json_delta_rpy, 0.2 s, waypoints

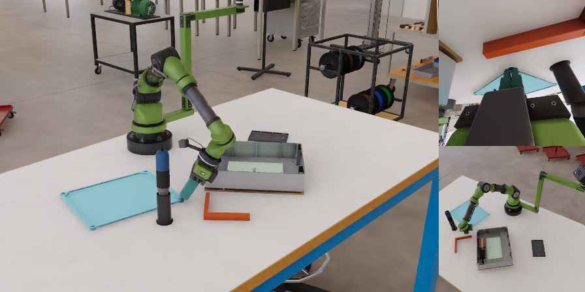R 414 -190 27, -38 -35 -85, 65 -76 2, 6. Camera 1523 -1155 803, -65 65 -39, 71 71 0

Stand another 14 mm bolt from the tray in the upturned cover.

{"arm": {"position": {"x": 0.0, "y": 0.0, "z": -2.0}, "rotation": {"roll": 0.0, "pitch": -0.1, "yaw": 0.0}, "grip": 0.04}}
